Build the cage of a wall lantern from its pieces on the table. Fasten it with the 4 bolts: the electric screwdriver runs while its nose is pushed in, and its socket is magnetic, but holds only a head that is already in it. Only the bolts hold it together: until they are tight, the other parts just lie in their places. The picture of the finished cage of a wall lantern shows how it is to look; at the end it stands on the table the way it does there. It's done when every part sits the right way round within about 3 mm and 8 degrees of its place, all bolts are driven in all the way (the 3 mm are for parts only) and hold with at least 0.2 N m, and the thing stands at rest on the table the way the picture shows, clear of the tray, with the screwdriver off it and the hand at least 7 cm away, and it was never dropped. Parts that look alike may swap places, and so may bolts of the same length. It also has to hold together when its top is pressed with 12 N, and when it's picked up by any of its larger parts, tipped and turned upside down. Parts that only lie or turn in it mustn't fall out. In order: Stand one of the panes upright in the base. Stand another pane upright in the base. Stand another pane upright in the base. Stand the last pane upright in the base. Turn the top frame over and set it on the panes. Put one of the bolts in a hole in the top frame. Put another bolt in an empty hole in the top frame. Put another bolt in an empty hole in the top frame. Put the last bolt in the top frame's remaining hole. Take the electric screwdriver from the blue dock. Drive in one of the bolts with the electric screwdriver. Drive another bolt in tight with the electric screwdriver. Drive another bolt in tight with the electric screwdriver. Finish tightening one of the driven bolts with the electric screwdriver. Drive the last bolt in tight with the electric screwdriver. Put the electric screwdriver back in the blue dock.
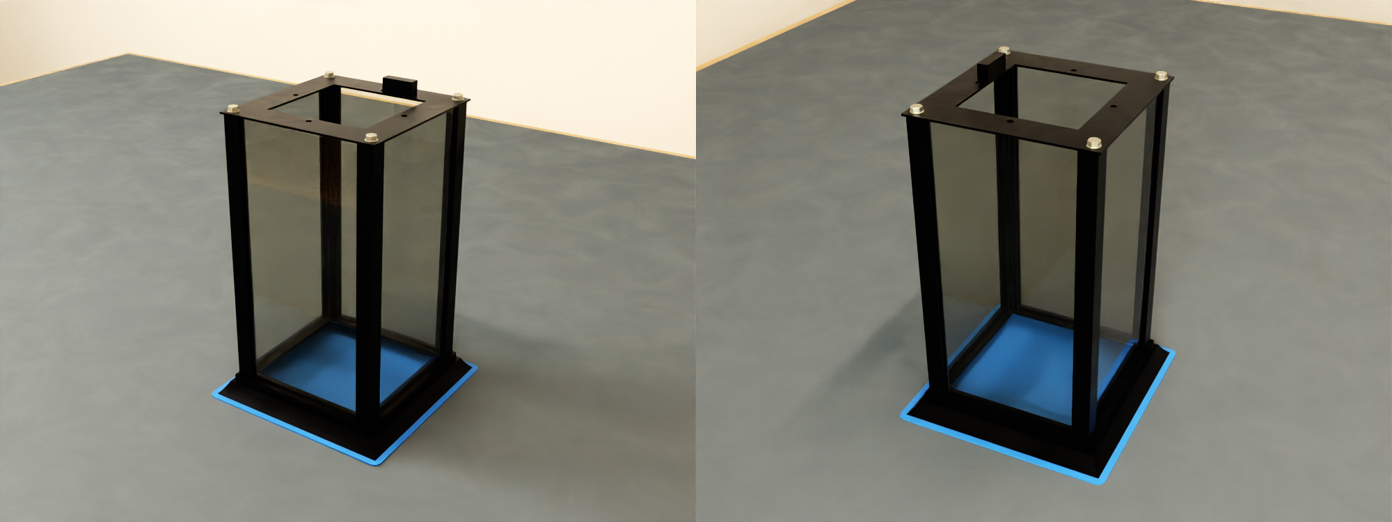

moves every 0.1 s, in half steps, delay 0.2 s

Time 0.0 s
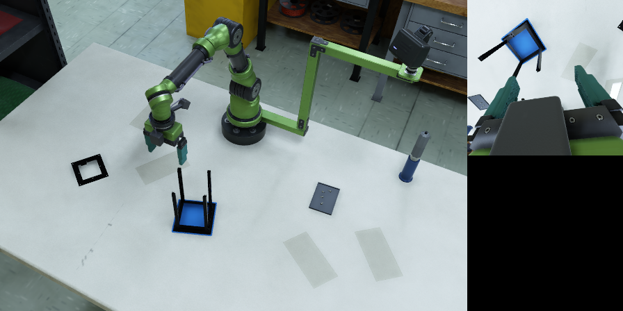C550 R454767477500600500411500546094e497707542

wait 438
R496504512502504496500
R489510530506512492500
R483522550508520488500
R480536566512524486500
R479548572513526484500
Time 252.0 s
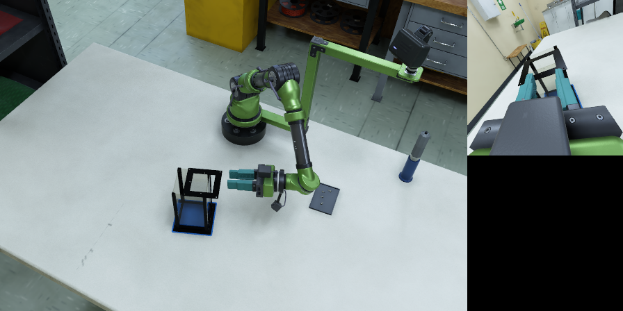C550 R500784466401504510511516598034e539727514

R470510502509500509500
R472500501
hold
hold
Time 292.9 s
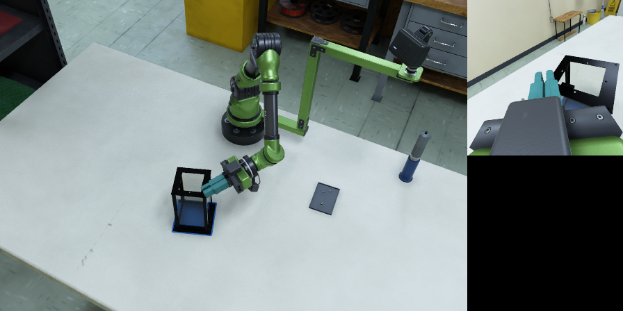C550 R481781453414523455454500589006e525710532

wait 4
R498502499
R499500497
hold
R500500500
hold
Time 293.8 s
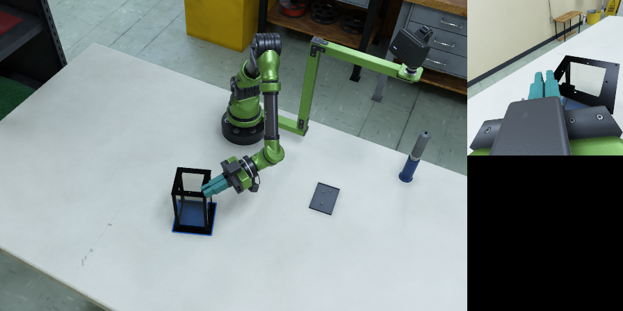C550 R481781453414523455454500589006e525711531

R500502500
hold
R500502500
R500502500
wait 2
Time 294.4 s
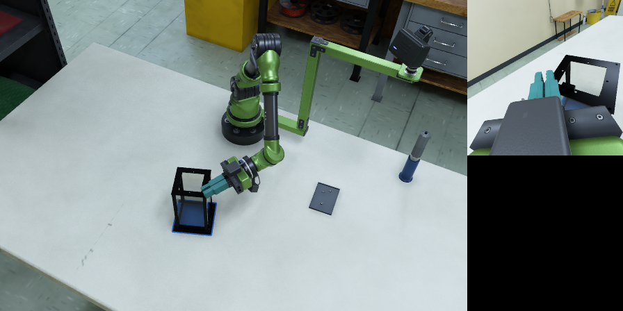C550 R481781453414523455454500589006e525711531

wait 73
R499502502
R499502502500500500508
R500502500
hold
hold
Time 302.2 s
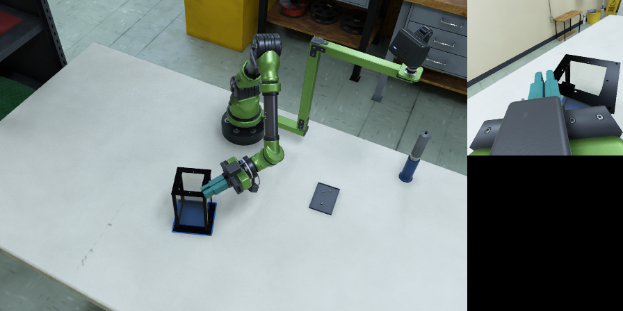C550 R481782453414523455454500589006e525711531

hold
hold
R502492501
R504478502
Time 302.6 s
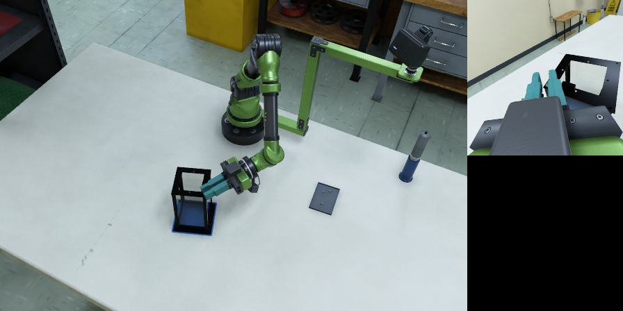C550 R481782453414523455454500589014e525711531

R513466505503498499500
R533458510508494497500
R556472513519488494500
R579512513530480490500
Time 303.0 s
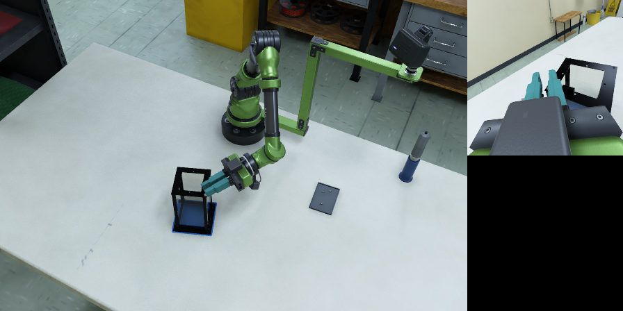C550 R482777453414524455453499588014e524709534

R592542514538472488497
R596548514542470488507
R596544515542468488500e492496512
R598542519539464486500
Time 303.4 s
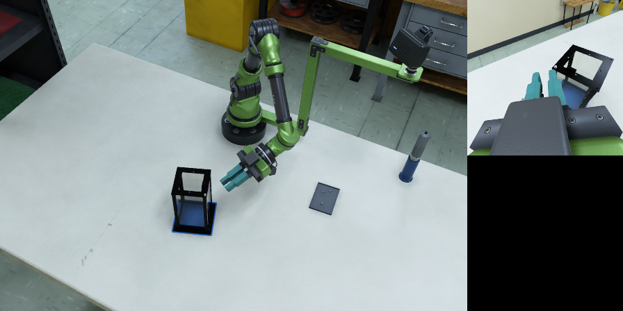C550 R499778456423539449440485579014e523706542

R597542525538462488500
R596546527537460490500
R594548528535460489500
R594548532533458488500
